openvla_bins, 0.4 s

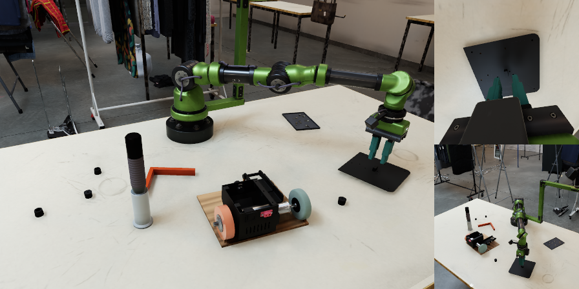R 471 35 977, -2 87 49, 70 36 -61, 24. Camera 557, 2 -87 -49

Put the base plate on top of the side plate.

129 133 131 128 128 128 65
